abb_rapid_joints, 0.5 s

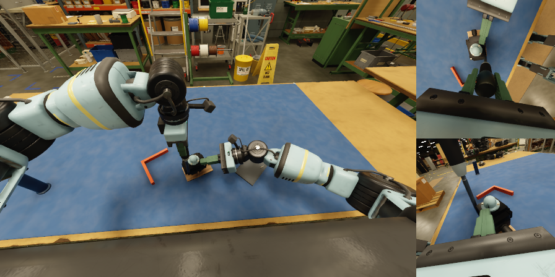R joints 69 39 -73 97 -54 32 -79, 460 -8 859, 5 95 -29, 100 -5 1, 0. L joints 109 22 -79 107 -91 100 -6, 434 53 999, 0 -1 -100, -100 -1 0, 35. Torso joints 435. Base. Head -4 50. Camera 173 -5 1342, 64 -5 -76, -7 -100 0
T_ROB_R: MoveAbsJ [68.6,38.9,-72.6,96.7,-54.1,32.3,-78.6], vmax, fine, tool0;
T_ROB_R: g_MoveTo 0.0;
T_ROB_L: MoveAbsJ [109.0,22.4,-78.6,106.7,-90.9,100.0,-5.6], vmax, fine, tool0;
T_ROB_L: g_MoveTo 34.6;
Set_torso [435.4];
Set_base [0.0,0.0,0.0];
Set_head [-4.1,49.9];

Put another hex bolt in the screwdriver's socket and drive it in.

T_ROB_R: MoveAbsJ [68.9,38.9,-73.4,96.2,-54.7,32.3,-78.0], vmax, fine, tool0;
T_ROB_L: MoveAbsJ [106.8,22.2,-76.5,106.7,-92.7,101.6,-6.3], vmax, fine, tool0;
T_ROB_L: g_MoveTo 0.0;
Set_base [0.0,0.1,0.0];
